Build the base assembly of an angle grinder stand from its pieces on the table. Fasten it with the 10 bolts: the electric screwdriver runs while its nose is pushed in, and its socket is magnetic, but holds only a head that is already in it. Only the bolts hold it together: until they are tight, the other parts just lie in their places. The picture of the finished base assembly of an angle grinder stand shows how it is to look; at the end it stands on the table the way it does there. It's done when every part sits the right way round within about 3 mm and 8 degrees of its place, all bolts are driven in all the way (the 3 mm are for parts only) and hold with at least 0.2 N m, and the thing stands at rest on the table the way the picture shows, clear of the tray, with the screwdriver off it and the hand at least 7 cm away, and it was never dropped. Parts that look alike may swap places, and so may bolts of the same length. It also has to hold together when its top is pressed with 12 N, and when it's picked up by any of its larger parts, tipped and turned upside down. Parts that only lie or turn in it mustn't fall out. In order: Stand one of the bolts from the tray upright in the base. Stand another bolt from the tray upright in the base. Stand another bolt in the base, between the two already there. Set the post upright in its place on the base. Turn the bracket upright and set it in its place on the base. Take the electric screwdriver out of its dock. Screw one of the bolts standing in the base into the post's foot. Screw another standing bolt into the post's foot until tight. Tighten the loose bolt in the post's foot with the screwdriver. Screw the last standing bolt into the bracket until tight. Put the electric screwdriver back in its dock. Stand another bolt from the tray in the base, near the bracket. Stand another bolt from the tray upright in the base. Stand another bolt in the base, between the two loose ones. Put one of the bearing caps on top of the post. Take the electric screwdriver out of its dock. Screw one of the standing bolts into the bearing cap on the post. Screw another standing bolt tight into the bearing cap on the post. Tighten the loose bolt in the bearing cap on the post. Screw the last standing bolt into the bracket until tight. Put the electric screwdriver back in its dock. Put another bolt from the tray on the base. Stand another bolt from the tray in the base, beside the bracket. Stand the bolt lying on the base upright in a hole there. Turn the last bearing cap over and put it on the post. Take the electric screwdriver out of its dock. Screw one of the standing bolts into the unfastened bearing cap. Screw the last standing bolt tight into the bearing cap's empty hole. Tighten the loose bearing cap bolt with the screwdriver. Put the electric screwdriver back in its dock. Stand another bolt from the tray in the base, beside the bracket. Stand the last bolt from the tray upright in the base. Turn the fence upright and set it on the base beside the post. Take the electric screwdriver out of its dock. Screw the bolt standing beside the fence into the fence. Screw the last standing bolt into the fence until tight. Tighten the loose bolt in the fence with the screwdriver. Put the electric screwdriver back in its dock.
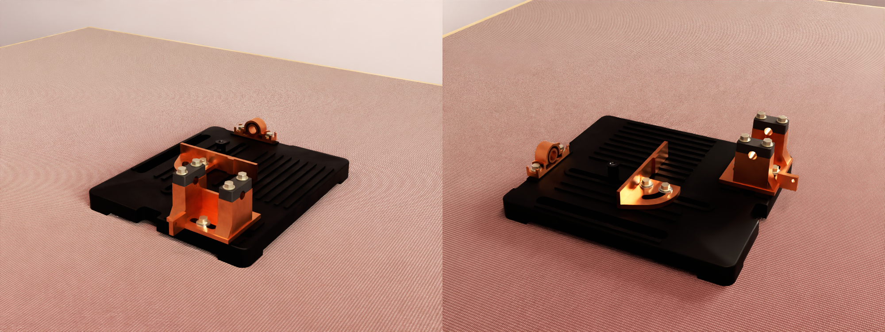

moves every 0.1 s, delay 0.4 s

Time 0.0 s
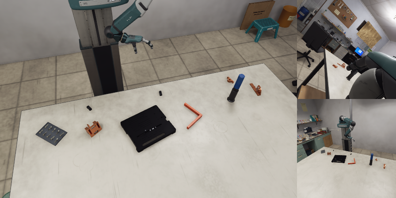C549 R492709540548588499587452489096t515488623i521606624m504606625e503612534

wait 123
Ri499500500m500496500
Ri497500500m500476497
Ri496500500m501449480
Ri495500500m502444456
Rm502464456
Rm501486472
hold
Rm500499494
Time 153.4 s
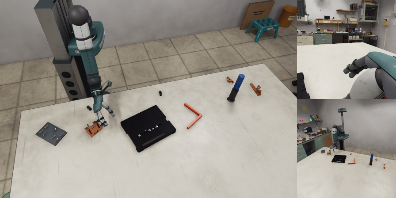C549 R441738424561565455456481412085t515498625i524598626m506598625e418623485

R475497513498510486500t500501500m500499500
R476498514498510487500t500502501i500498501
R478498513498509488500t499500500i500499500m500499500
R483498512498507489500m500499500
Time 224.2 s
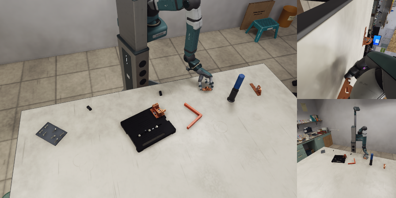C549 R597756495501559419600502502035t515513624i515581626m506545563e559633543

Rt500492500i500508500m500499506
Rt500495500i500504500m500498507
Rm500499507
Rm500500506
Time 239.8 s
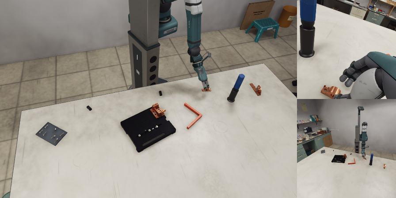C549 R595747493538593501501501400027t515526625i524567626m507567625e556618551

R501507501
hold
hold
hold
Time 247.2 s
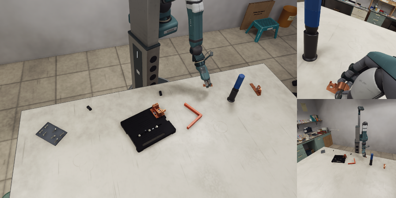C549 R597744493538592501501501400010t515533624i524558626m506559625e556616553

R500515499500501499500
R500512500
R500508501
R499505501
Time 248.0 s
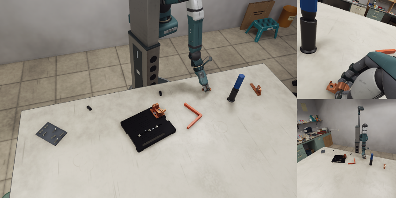C549 R596753493540592501498502400010t515533624i524558626m506559625e559623548

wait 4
Rt501508498i499496499m500497499
Rt500501500i500499500m500499500
Rt500498500i500502500m500502500
Rt500496500i500504500m500504500
Rt500493499i500509499m500508499
hold
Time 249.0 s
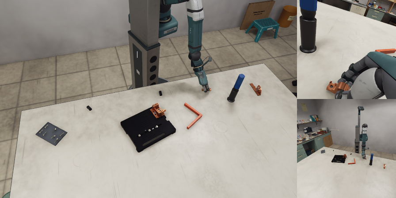C549 R596754493540592501498502400011t515533625i524559626m506559626e559623548

Rt500497500i500505500
hold
hold
hold
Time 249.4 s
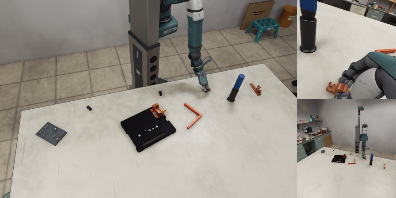C549 R596754493540592501498502400024t515527624i524566625m506566625e559623548

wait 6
R499498500
R498494500500501500500
R494489500
R489484500500502500500
R483480500500503500500
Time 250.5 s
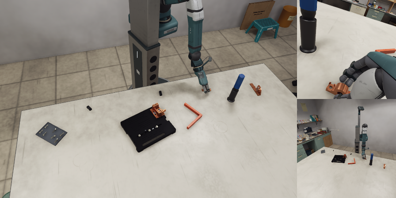C549 R596753493540592501498502400026t515526625i524567626m506567625e558623548

R479478499500504500500
R481482499500504500500
R486488499500503500500
R492494500
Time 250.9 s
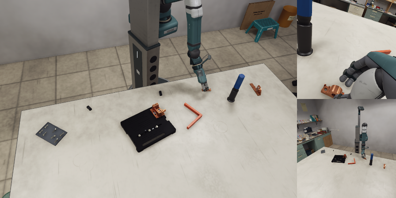C549 R592747493540592500495502400026t515526625i524567626m506567625e555618551

R497498500
hold
hold
hold
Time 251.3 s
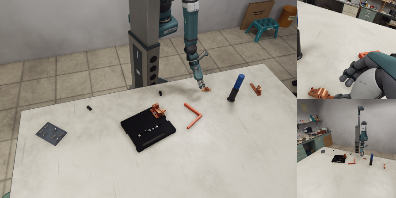C549 R586742493540592498491502400026t515526625i524567626m506567625e551613553

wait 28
R500501501
R501502504500499501500
R502504506500498501500
R504505507500497501500
R504505507500497501500
R504505507500497501500
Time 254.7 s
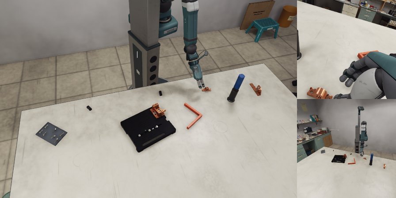C549 R586742493540592499492502400026t515526625i524567626m506567625e551613553

R502504506500498501500
R501502503
hold
hold
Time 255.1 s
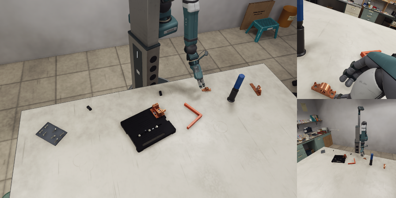C549 R587744496538592500495502400026t515526625i524567626m506567625e552614553

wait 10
R501500500
R504500498500499500500
R508500496500498500500
R514501494499497500500
R518503492499497500500
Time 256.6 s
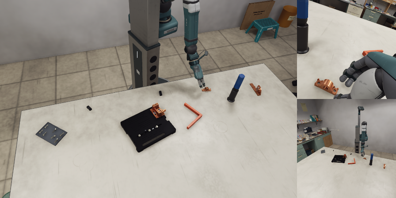C549 R588745497538593500496502400026t515526625i524567626m506567625e553614553

R515510494500498500500
R510516496500499500500
R506518498500499500500
R504517499
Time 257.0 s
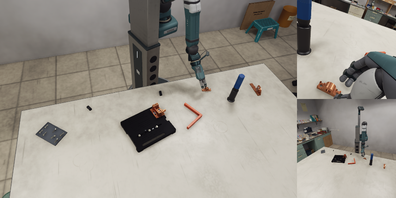C549 R592745495537593501499501400026t515526625i524567626m506567625e555616552

R503513500
R501508501
R500503500
R500501500
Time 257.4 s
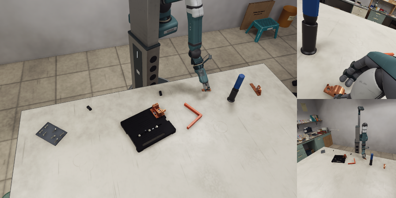C549 R596752493537593502502501400026t515526625i524567626m506567625e558622549

hold
hold
hold
hold
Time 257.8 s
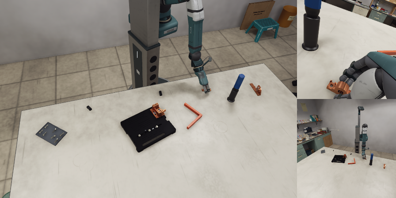C549 R596754493537593502502501400026t515526625i524567626m506567625e559624548

Rt500504500i500497500m500498500
Rt500507500i500494500m500496500
Ri500494500
Rt500505500i500494500m500496501
Rt500505500i500494500m500496501
Rt500505500i500494500m500495500
Rt500500499i500499499m500494499
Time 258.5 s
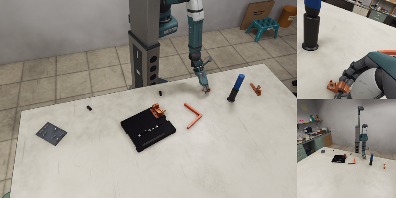C549 R596754493537593502502501400017t515532625i524563626m506564625e559624548

Rt500504499i499496499m500498499
Rt501509497i499494498m500497498
Rt501514496i499493498m500497498
Rt501515496i499493498m500495498
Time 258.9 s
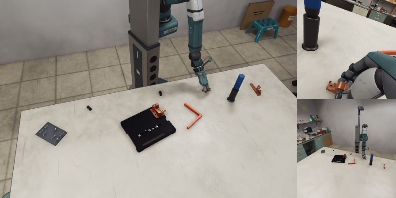C549 R596754493537593502502501400012t515533625i524559626m506561626e559623548

hold
Rt502513496
Ri498492497
R500498500
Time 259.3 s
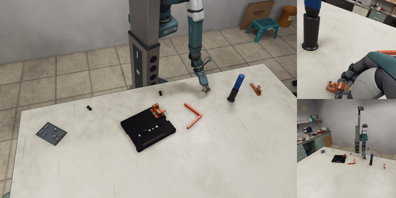C549 R596754493537593502502501400010t515534625i524558626m507560625e559624548

R500494500
R499487501
R500478500
R501474500
R501478500
R500486501
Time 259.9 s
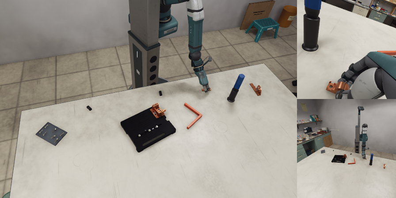C549 R596753493537593502502501400010t515534625i524558626m507560626e558621549

R500494500
hold
R501500500
hold
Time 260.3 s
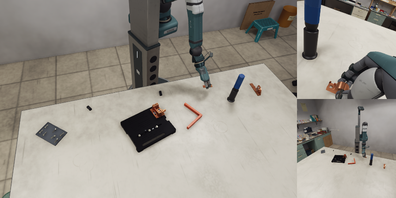C549 R596744493537593502502501400010t515534625i524558626m507560626e556615553

hold
Rt503513496
hold
hold
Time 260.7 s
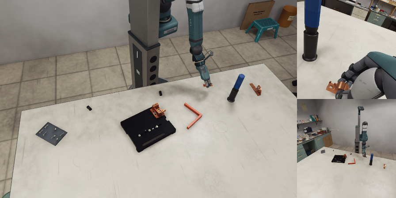C549 R596743493537593502502501400010t515534625i524558626m507560626e556615554

Rt502513496
hold
hold
hold
hold
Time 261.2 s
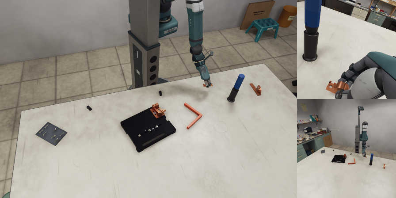C549 R596743493537593502502501400010t515534625i524558626m507560625e556615554

hold
R500503500
R500508500499500499500
R500515499
R500520499499501499500
R500520500
R500517500
R500512500i499493498
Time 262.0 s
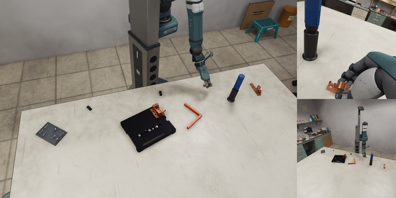C549 R596745493538593501502501400010t515534625i524558626m507560625e557617552

R500507500
R500503500
hold
hold
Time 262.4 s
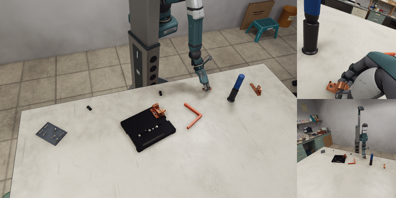C549 R597753493539592501501500400010t515534625i524558626m507560625e559623548

hold
hold
Rm499495498
hold
